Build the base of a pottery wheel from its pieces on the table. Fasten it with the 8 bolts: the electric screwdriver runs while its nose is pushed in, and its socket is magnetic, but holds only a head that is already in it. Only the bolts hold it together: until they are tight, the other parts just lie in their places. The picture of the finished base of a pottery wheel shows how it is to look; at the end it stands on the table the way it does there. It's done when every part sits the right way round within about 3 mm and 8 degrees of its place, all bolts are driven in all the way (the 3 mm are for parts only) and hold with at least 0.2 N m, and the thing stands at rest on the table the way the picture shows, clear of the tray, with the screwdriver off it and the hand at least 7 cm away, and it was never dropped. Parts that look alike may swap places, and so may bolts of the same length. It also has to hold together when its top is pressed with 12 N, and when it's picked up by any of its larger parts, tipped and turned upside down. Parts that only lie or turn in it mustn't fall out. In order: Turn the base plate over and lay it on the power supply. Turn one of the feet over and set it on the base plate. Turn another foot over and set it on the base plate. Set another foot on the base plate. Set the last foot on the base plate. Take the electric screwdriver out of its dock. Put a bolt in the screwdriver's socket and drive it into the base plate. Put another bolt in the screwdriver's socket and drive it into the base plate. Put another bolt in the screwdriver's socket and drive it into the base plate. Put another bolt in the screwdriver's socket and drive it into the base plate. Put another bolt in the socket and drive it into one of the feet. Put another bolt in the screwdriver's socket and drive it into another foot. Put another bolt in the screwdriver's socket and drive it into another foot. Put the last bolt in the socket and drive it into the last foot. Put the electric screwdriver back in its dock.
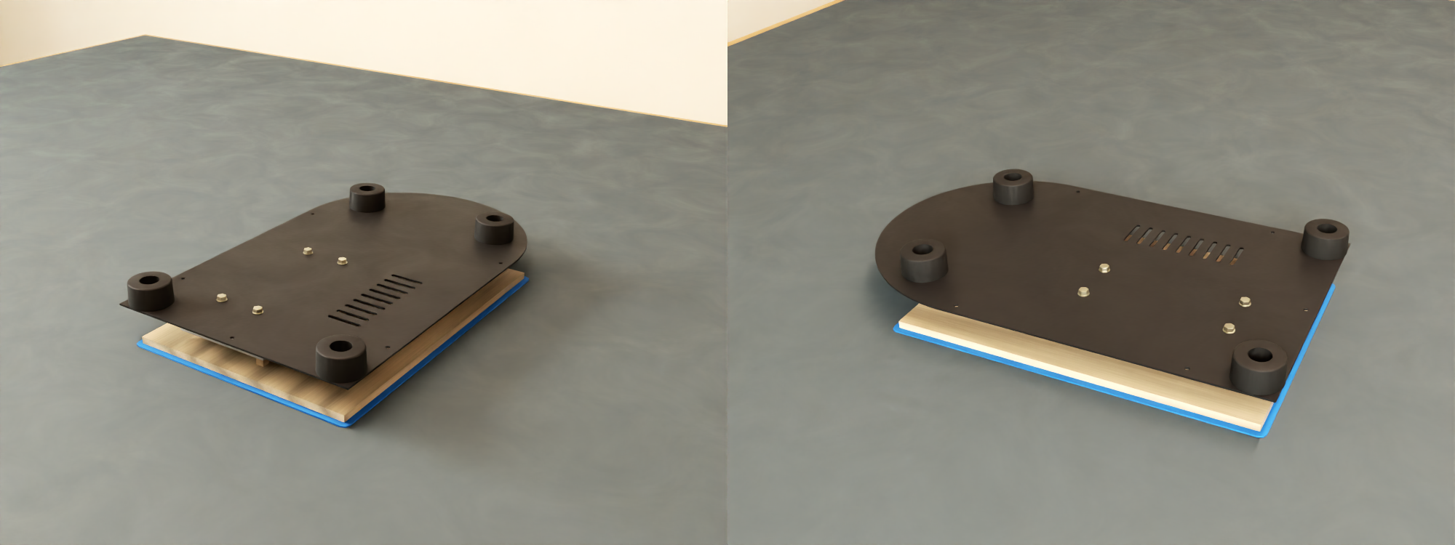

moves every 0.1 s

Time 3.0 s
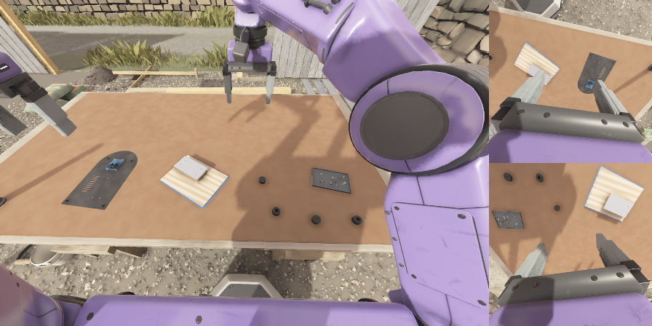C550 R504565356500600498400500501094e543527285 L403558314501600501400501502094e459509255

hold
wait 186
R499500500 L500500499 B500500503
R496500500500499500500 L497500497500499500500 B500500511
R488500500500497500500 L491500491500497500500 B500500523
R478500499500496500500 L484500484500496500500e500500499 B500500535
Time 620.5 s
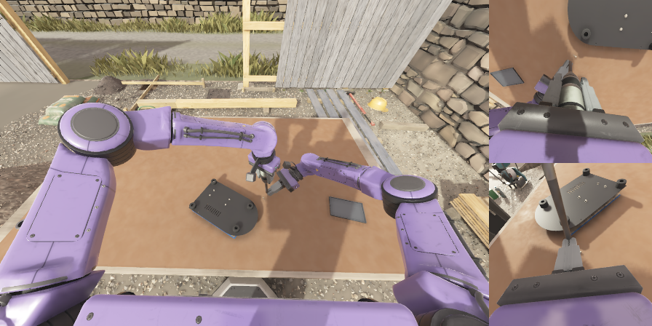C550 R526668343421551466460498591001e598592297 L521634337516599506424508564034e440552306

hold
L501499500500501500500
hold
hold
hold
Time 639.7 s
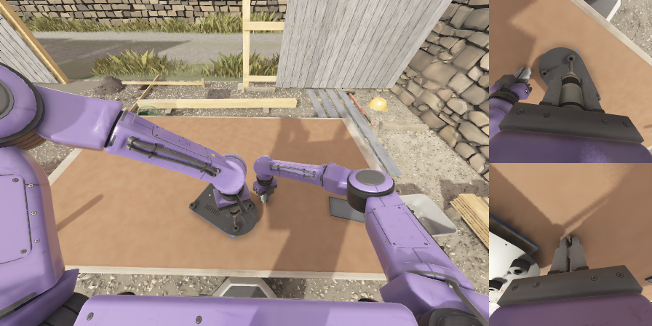C550 R526685343509598484586501551010e579595304 L495637307501600500406501467034e430529292

R500500500500500500490
hold
hold
hold
hold
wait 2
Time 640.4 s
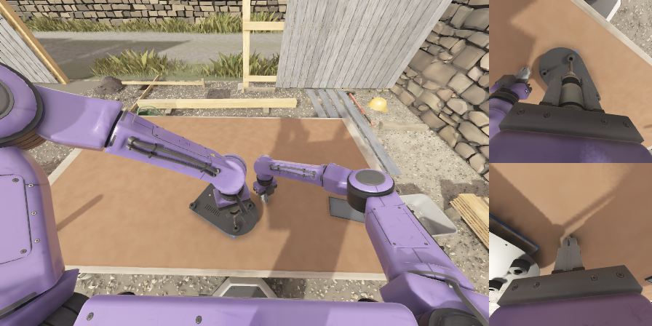C550 R526685343509598484586501551002e579595304 L495637307501600500406501467034e430529292

hold
hold
hold
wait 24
L500500499
L501501498
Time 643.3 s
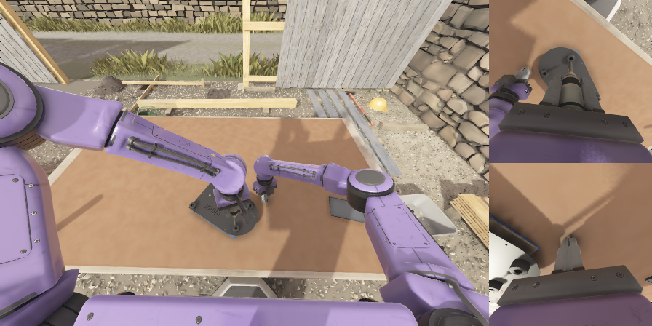C550 R526685343509598484586501551002e579595304 L495637307501600500406501467034e430529292

L501502497
L502503496
L501505497
L501506498
L500506499
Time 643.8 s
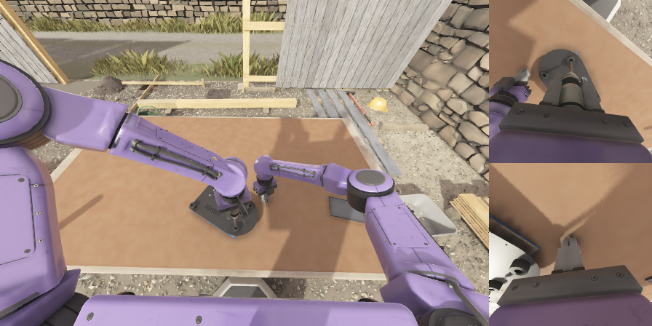C550 R526685343509598484586501551002e579595304 L496639306501600500406501467034e432529292

L500505500
L500504500
L500503500
L500503499
L500503499
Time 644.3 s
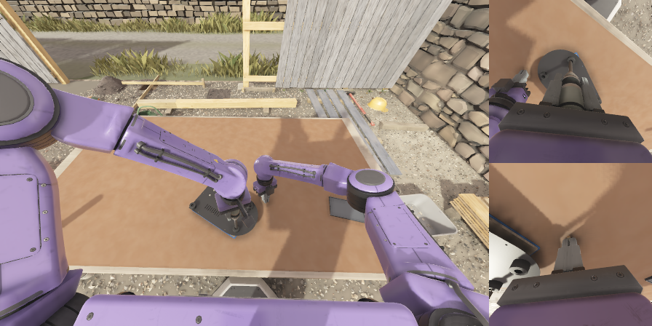C550 R526685343509598484586501551002e579595304 L496641306501600500406501467034e433530293

L500503499
L500503500
L500499500
hold
hold
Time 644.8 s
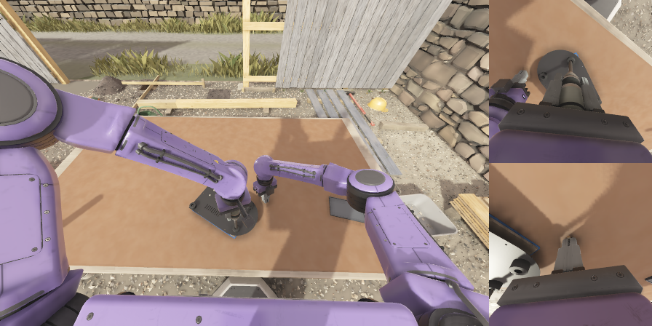C550 R526685343509598484586501551002e579595304 L496642306501600500406501467034e433530293

hold
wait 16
L500497500
L500496500
L500497500
L499499500
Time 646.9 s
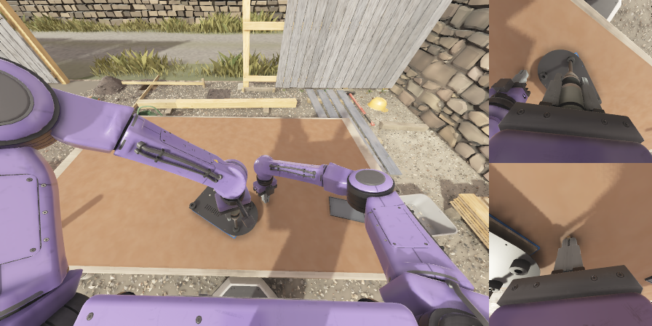C550 R526685343509598484586501551002e579595304 L496641306501600500406501467034e433530293

L499501500
L499502500
L500503500
L500504500
L500499500
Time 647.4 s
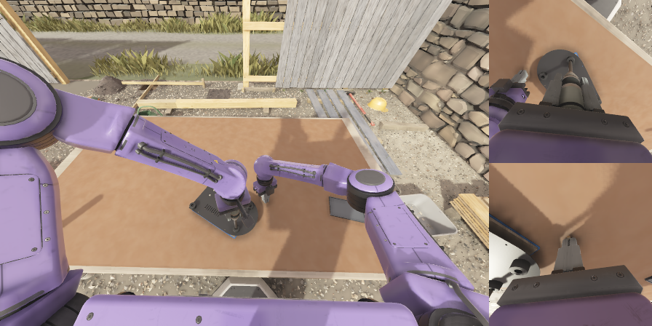C550 R526685343509598484586501551002e579595304 L496642306501600500406501467034e433530293

hold
hold
hold
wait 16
L500498499
L500497499
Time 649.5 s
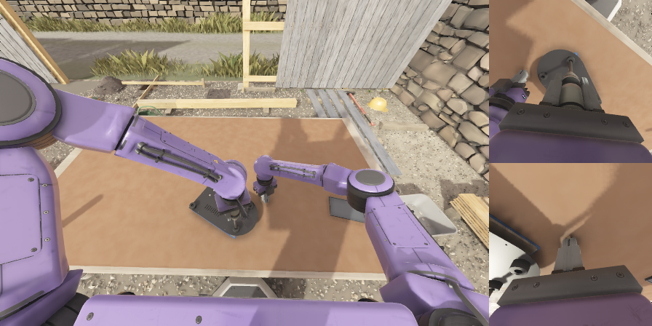C550 R526685343509598484586501551002e579595304 L495642306501600500406501467034e433530293

hold
L500499500
L500501500
L500502500
L500503500
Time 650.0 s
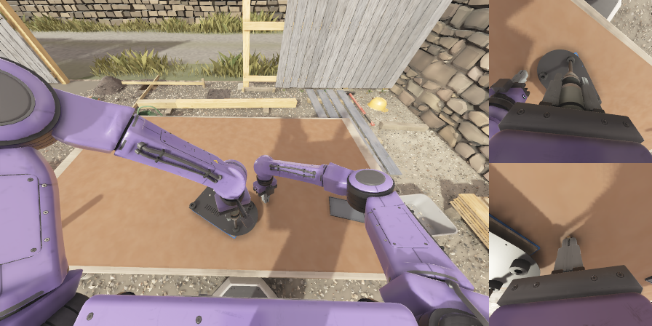C550 R526685343509598484586501551002e579595304 L495642306501600500406501467034e433530293

L500504500
L500499500
hold
hold
hold
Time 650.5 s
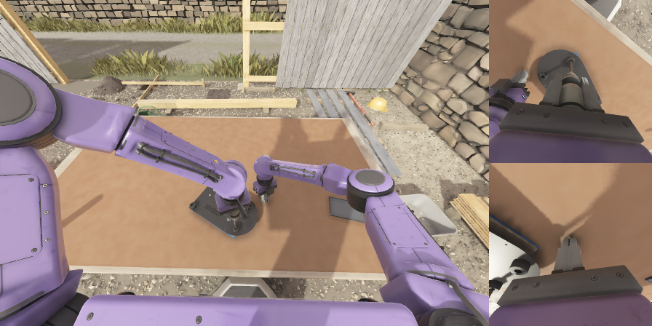C550 R526685343509598484586501551002e579595304 L495642306501600500406501467034e433530293

hold
hold
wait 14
L500497500
L500496499
L500497499
